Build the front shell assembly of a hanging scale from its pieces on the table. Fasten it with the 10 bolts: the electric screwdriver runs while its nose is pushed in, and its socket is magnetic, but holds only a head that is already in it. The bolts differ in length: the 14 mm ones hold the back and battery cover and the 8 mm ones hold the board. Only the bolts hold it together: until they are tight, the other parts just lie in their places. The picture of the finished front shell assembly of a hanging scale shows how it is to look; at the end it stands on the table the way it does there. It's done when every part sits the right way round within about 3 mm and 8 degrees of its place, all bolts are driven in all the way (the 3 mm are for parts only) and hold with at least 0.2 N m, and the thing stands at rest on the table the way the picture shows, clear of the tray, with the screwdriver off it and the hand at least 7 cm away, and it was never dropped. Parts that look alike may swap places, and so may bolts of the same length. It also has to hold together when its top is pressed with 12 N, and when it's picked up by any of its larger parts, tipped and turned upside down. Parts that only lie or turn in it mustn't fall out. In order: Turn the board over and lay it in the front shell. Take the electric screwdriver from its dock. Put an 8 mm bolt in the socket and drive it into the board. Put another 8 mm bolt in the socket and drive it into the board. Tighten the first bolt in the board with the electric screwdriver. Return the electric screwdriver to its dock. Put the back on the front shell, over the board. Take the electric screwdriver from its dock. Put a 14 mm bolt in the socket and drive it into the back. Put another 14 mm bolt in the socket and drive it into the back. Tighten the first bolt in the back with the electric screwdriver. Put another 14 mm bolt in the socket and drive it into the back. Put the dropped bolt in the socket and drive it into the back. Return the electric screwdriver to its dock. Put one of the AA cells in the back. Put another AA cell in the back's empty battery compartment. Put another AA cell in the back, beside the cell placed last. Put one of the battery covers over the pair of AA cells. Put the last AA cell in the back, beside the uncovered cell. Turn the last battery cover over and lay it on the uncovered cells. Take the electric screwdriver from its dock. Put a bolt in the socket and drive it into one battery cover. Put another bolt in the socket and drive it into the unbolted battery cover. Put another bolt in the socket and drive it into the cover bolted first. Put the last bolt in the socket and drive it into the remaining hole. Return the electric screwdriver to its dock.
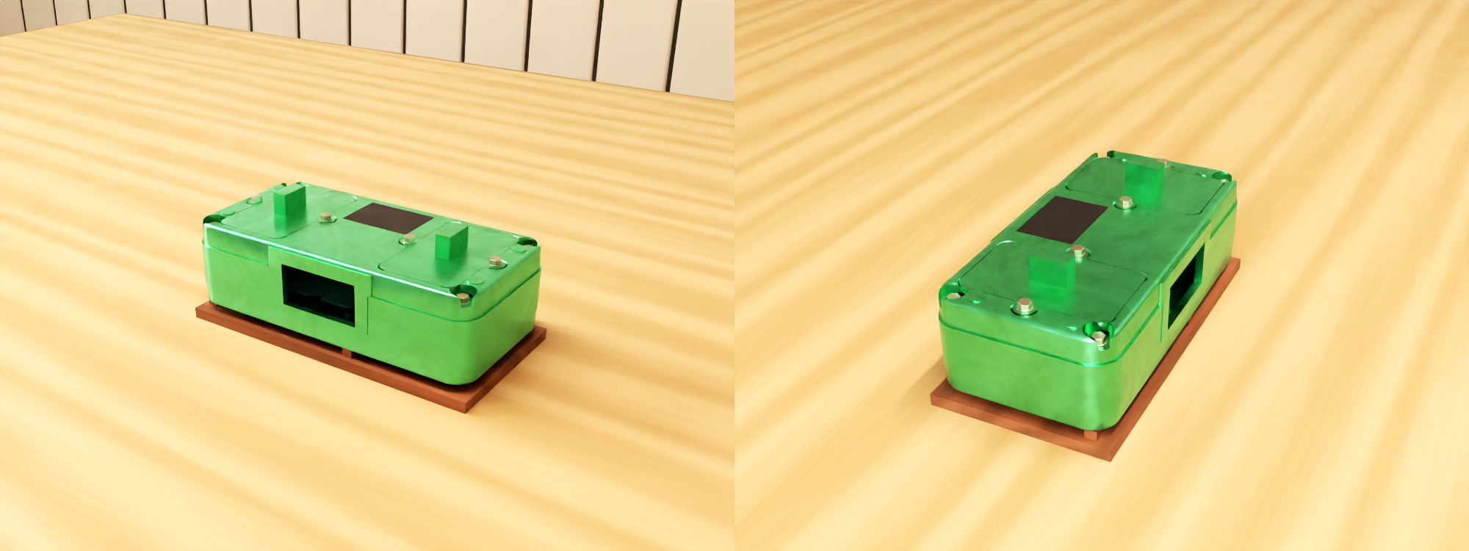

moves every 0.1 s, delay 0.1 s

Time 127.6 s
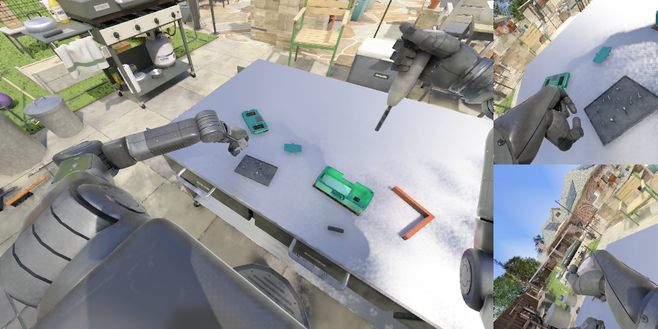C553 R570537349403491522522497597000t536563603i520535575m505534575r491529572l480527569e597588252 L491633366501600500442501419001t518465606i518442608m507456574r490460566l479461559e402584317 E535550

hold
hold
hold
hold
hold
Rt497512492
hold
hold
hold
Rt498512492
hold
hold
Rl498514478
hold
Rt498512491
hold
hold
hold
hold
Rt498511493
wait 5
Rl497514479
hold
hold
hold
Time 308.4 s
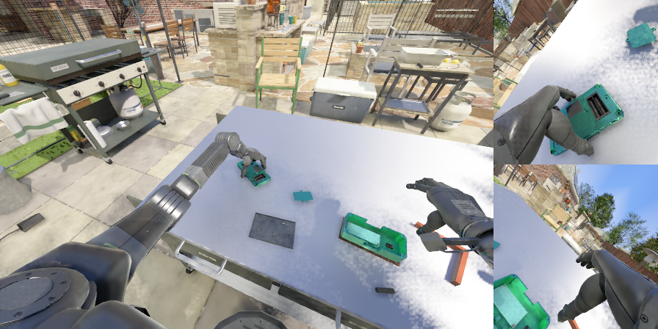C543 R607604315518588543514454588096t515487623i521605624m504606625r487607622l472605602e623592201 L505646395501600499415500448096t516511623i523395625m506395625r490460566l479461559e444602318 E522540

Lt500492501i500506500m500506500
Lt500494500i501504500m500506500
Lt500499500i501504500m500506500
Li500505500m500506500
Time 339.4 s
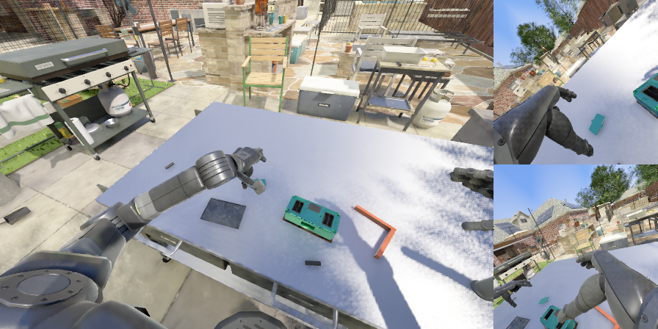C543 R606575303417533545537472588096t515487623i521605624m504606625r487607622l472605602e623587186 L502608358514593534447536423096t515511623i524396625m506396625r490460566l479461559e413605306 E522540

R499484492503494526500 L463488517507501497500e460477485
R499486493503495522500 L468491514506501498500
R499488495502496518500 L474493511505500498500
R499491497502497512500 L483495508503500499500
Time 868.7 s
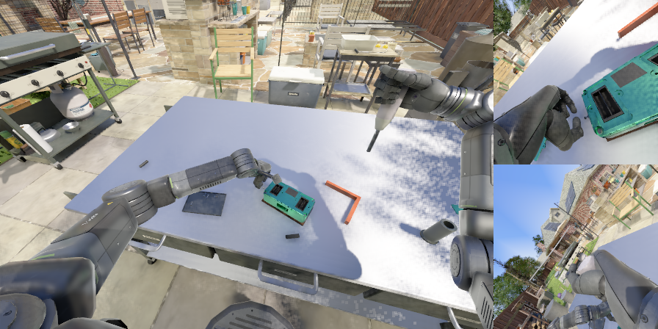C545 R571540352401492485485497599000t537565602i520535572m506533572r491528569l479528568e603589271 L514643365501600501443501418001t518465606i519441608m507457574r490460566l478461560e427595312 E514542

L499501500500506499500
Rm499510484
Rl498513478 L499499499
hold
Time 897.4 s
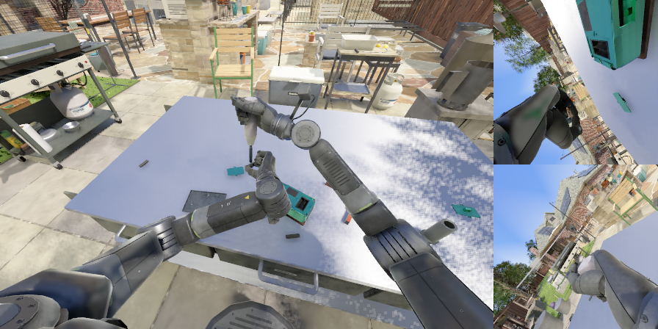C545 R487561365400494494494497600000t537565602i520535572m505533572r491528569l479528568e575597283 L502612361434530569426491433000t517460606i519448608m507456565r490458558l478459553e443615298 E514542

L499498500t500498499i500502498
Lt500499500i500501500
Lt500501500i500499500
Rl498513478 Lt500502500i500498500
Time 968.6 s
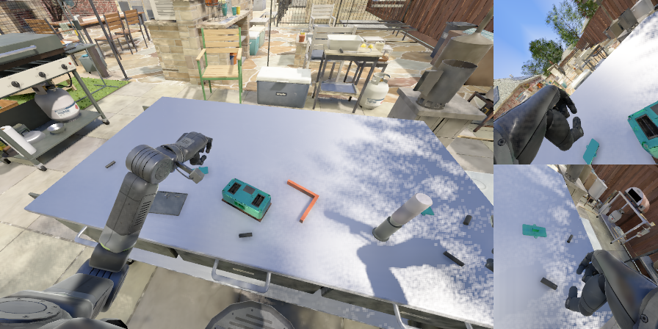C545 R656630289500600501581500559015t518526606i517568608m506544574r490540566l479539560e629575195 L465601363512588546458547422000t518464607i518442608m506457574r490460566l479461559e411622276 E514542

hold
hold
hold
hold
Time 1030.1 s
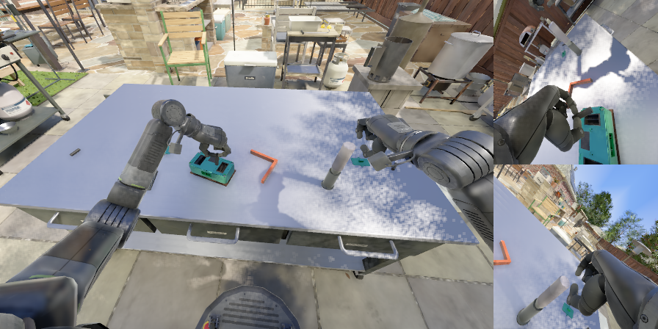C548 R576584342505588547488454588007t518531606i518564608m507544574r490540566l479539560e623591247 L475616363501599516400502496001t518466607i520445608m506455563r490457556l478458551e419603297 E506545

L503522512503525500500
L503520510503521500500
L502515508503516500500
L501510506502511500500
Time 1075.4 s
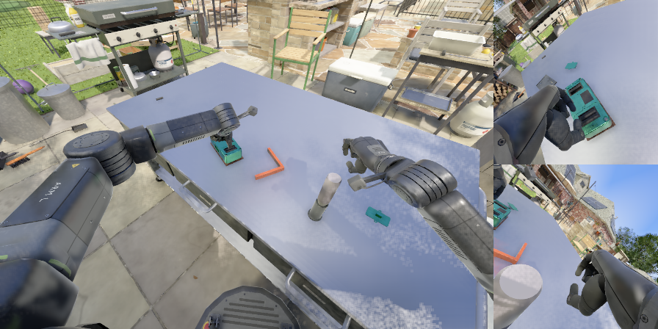C548 R575602344504588547487454588008t518531606i518564608m507544574r490540566l479539560e620599241 L479624390510599506547501412007t517469607i518436608m507457574r490460566l478461559e424568315 E506545

R507505502497501501500i499503500 L492494493503505502500
R513510505495502501500 L488490488505508503500e476492494
R520515508492504501500 L482486481507511504500
R525520511490505502500 L476484475509515505500
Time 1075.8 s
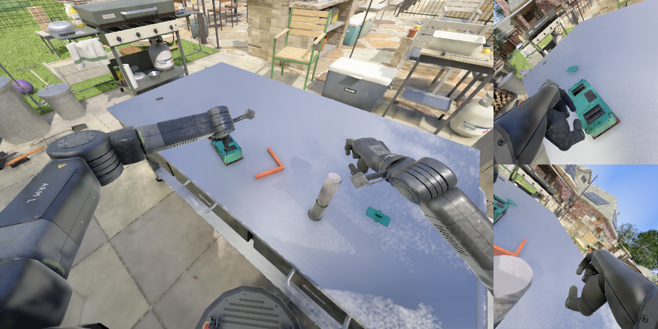C548 R578605345504590543489458590014t518526606i517567608m507544574r490540566l479539560e620598241 L477622388508599510542506409007t517469607i518436608m507457574r490460566l478461559e419567314 E506545

R530523513489505502500 L472482470511518505500
R532525513488505502500 L470480468512520506500
R533526513488506502500 L469479466512521507500
R534526513488506502500 L468479466512521507500e449487460
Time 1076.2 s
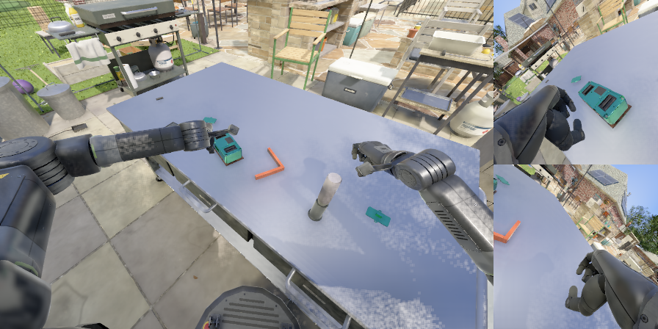C548 R591616350504596526497474596014t518526606i517567608m507544574r490540566l479539560e621597244 L465614376504597525515525404007t517469607i518436608m507457574r490460566l478461559e399564305 E506545

R533525513488505502500 L469479468512521506500
R533525514488505502500 L470479470512520506500
R531523514489505502500 L474482473510518506500
R527519511491505502500 L478485478509515505500
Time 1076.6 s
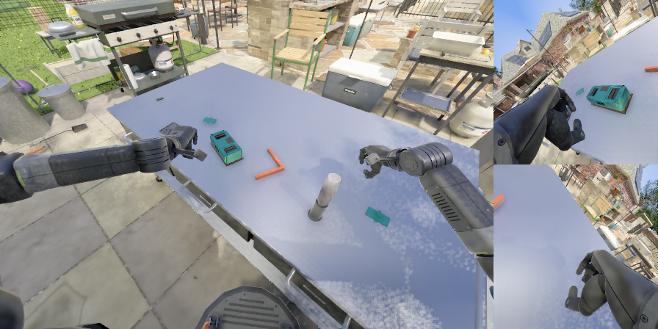C548 R604627356501600509505491599014t518526606i517567608m507544574r490540566l479539560e619596251 L454606364504591540485540410007t517469607i518436608m507457574r490460566l478461559e380560288 E506545

R521514508493504501500 L484488484507511504500
R514510505496502500500 L489492489504507502500
R507506503498501500500 L494495494502504501500
R503502501
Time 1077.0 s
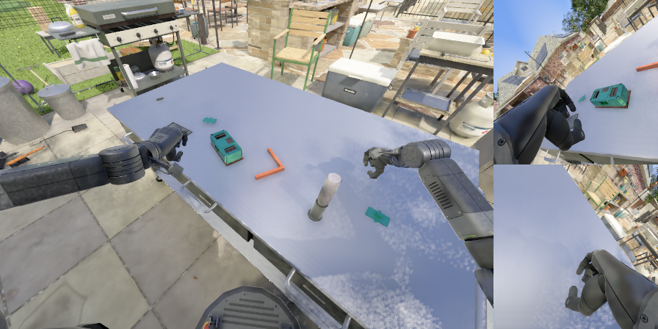C548 R612633359500600500509500600014t518526606i517567608m507544574r490540566l479539560e617595257 L448602358506588547471547417007t517469607i518436608m507457574r490460566l478461559e371558275 E506545

hold
L500499499
hold
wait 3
Le500508498
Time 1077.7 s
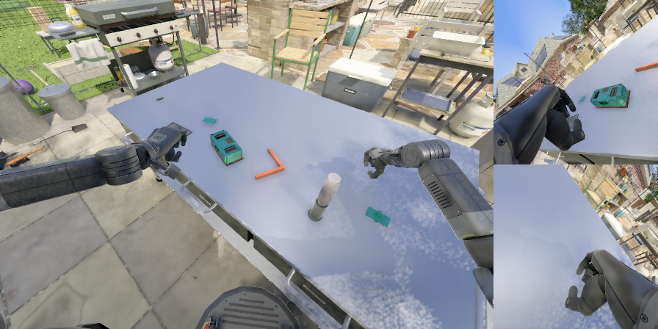C548 R612633359500600500510500600014t518526606i517567608m507544574r490540566l479539560e617595258 L448602358506588547470547417007t517469607i518436608m507457574r490460566l478461559e370557273 E506545

Le500514497
Le500517496
Le500517496
Le501517496
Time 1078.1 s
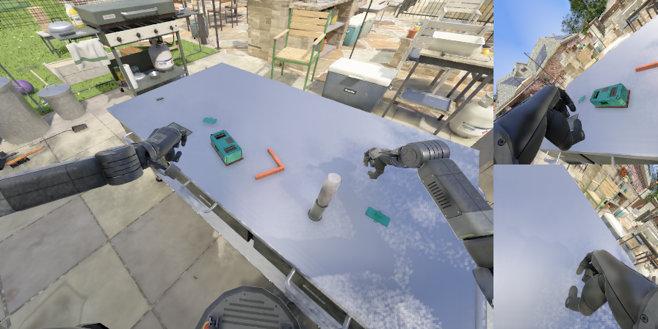C548 R612633359500600500510500600014t518526606i517567608m507544574r490540566l479539560e617595258 L447602358506588547470547417007t517469607i518436608m507457574r490460566l478461559e370562272 E506545

Le501518496
Le502518496
Le502519496
Le503520496
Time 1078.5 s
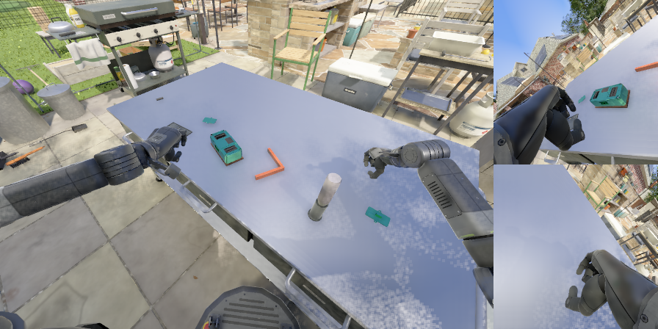C548 R612633359500600500510500600014t518526606i517567608m507544574r490540566l479539560e617595258 L447602358506588547470547417007t517469607i518436608m507457574r490460566l478461559e371569271 E506545

R500499499 Le504522496
Le506524495
Le507526495
Le509529495
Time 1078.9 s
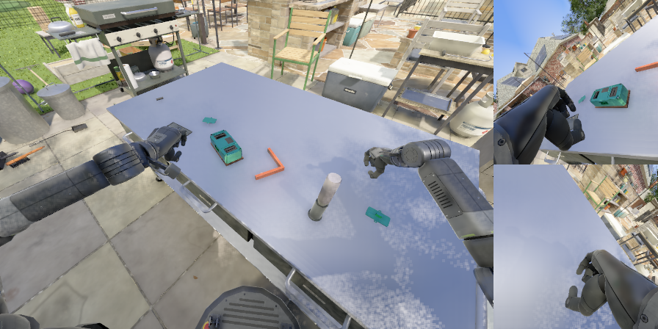C548 R612633359500600500510500600014t518526606i517567608m507544574r490540566l479539560e617595258 L448602358506588547470547417007t517469607i518436608m507457574r490460566l478461559e372577269 E506545

Le511531495
Le514532494
Le518535494
Le521537495
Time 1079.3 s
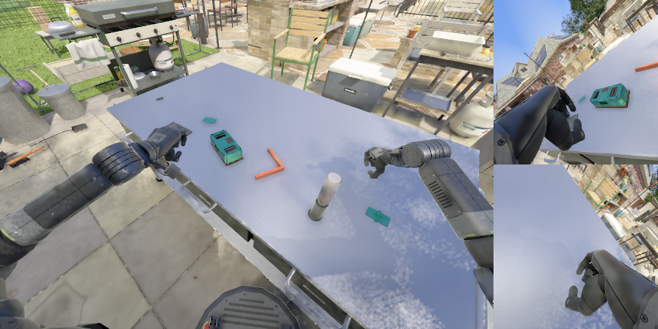C548 R613633359500600500510500600014t518526606i517567608m507544574r490540566l479539560e617595258 L447602358506588547470547417007t517469607i518436608m507457574r490460566l478461559e376589267 E506545

Le525538495
Le521529497
hold
hold
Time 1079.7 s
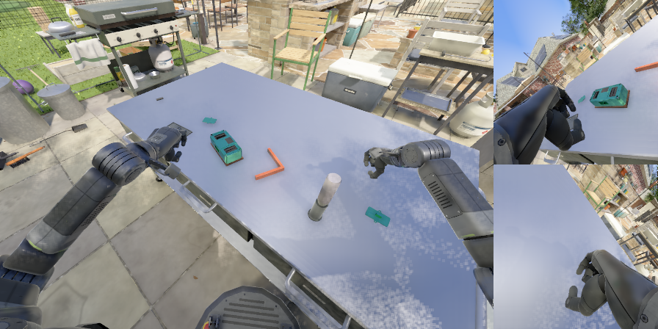C548 R612633359500600500510500600014t518526606i517567608m507544574r490540566l479539560e617595258 L447602358506588547470546417007t517469607i518436608m507457574r490460566l478461559e385603265 E506545

hold
hold
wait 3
B502505494
B505514483
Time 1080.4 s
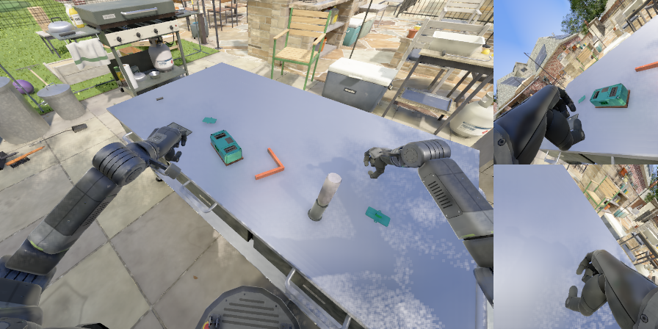C548 R612633359500600500510500600014t518526606i517567608m507544574r490540566l479539560e617595258 L447602358506588547470547417007t517469607i518436608m507457574r490460566l478461559e385604265 E506545

B509526469
B513537456
B516545445
B520553436
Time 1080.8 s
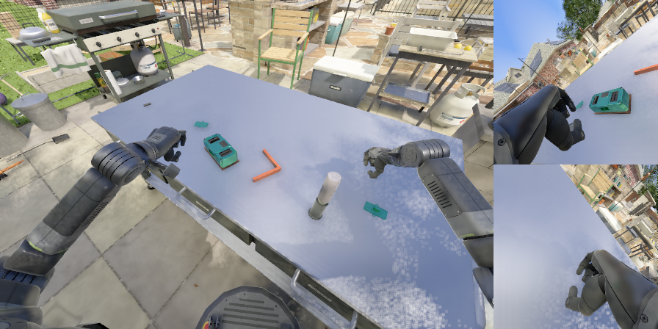C548 R611633359500600501510500600014t518526606i517567608m507544574r490540566l479539560e615595258 L447601358506588547470547417007t517469607i518436608m507457574r490460566l478461559e384603265 E506545

B523559429
B524562424
B524562423
B524562424
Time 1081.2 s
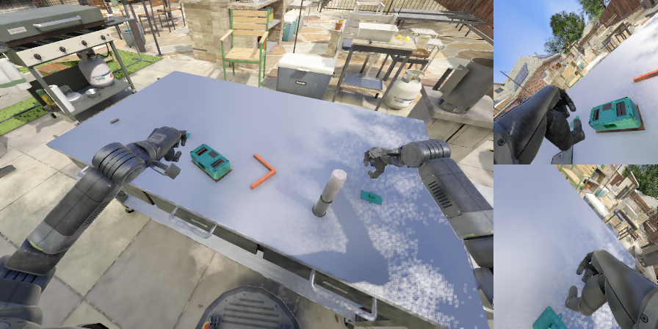C548 R612633359500600500510500600014t518526606i517567608m507544574r490540566l479539560e619595260 L447602358506588547470547417007t517469607i518436608m507457574r490460566l478461559e388604260 E506545

B524559428
B521554434
B518548441
B514540452
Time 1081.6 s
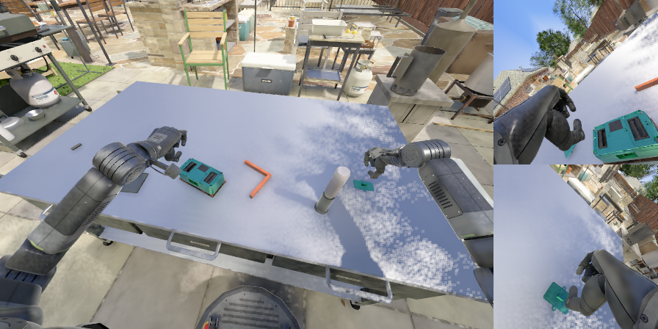C548 R613633359500600500510500600014t518526606i517567608m507544574r490540566l479539560e617595258 L448602358506588547470547417007t517469607i518436608m507457574r490460566l478461559e386604265 E506545

B511530464
B507519476
B503508490
hold
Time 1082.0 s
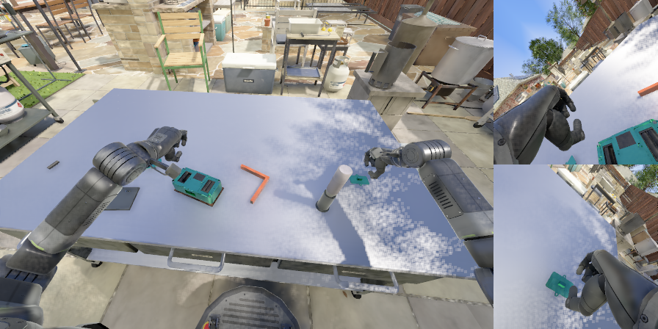C548 R613633359500600500510500600014t518526606i517567608m507544574r490540566l479539560e618595257 L448602357506588547470546417007t517469607i518436608m507457574r490460566l478461559e387604264 E506545

hold
hold
hold
hold
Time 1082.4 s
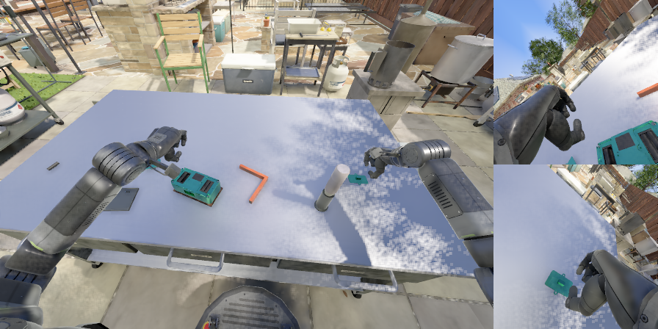C548 R612633359500600500510500600014t518526606i517567608m507544574r490540566l479539560e616595258 L447601358506588547470547417007t517469607i518436608m507457574r490460566l478461559e385604265 E506545

hold
hold
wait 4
E499500
E486498
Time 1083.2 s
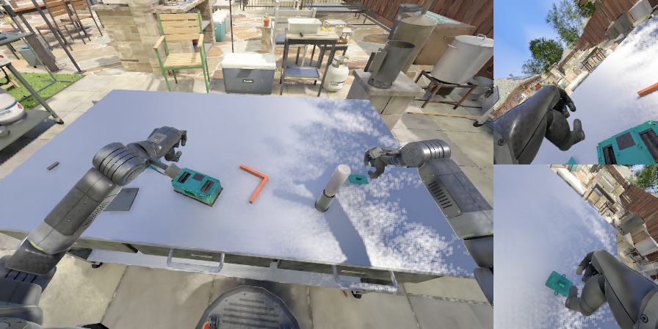C548 R612633359500600500510500600014t518526606i517567608m507544574r490540566l479539560e617595258 L447602358506588547470547417007t517469607i518436608m507457574r490460566l478461559e385604265 E506545

E459494
E425490
E395486
E380484
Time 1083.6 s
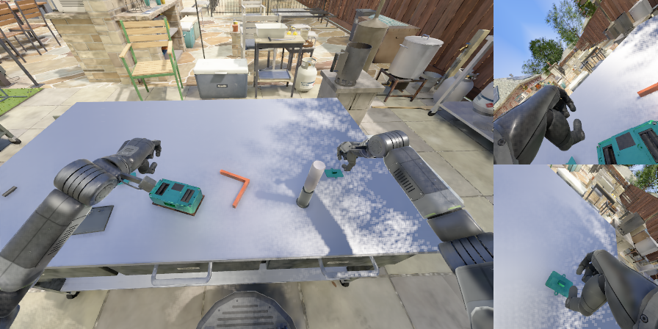C547 R586633378500600500491500600014t518526606i517567608m507544574r490540566l479539560e609596279 L424602345497588547486547413007t517469607i518436608m507457574r490460566l478461559e381604242 E495543

E382484
E401487
E433491
hold
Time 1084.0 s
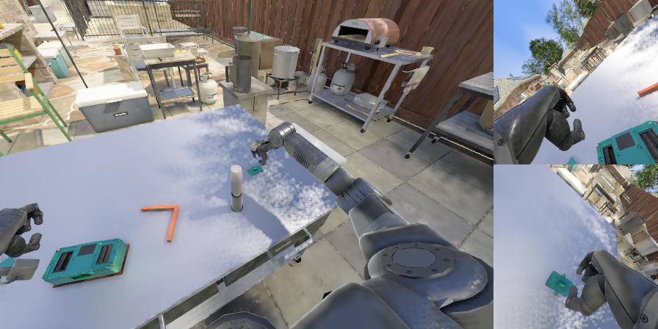C543 R509635400500600500446500584014t518526606i517567608m507544574r490540566l479539560e575597323 L380604298476588541527547416007t517469607i518436608m507457574r490460566l478461559e388606186 E468540

hold
hold
hold
hold
hold
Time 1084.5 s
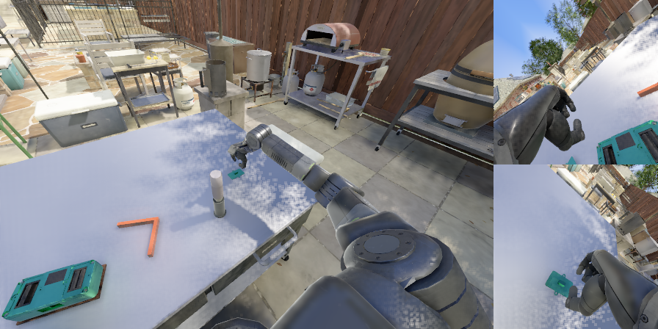C542 R495635400500600500440500580014t518526606i517567608m507544574r490540566l479539560e567597329 L374604288472588539534547418007t517469607i518436608m507457574r490460566l478461559e392606177 E463539

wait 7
R500500499
R499505500
R498512500
R497521501
R497527501
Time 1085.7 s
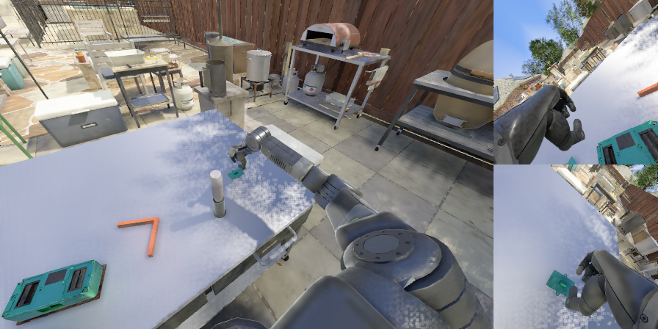C542 R494639401500600500440500580014t518526606i517567608m507544574r490540566l479539560e566598329 L374604288472588539534547418007t517469607i518436608m507457574r490460566l478461559e392606177 E463539

R497526501
R498521500
R499515499
R500511499
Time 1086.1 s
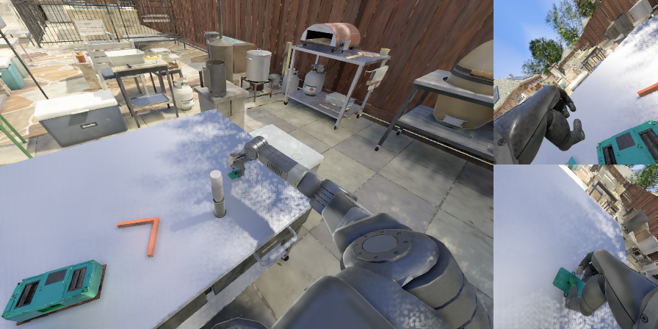C542 R493649401500600500440500580014t518526606i517567608m507544574r490540566l479539560e563602327 L374604288472588539534546418007t517469607i518436608m507457574r490460566l478461559e392606177 E463539

hold
R500501500
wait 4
Rt500504500i501495500
Rt500505500
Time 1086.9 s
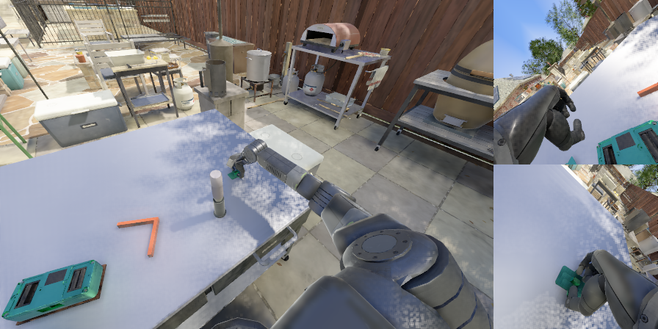C542 R493651401500600500440500580014t518526606i517567608m507544574r490540566l479539560e563603327 L374604288472588539534547418007t517469607i518436608m507457574r490460566l478461559e392606177 E463539

Ri501495500
Ri500495500
Rt500502500i500495500
Rt500502500i501495500
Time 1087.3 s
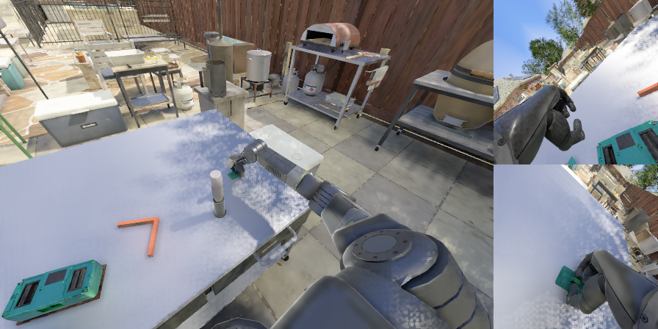C542 R493651401500600500440500580006t518531606i518561608m507544574r490540566l479539560e563603327 L374604288472588539534547418007t517469607i518436608m507457574r490460566l478461559e392606177 E463539

Rt500503500i501495500
Rt500503500i501495500
Rt500504500i500495500
Rt500499499i500499499
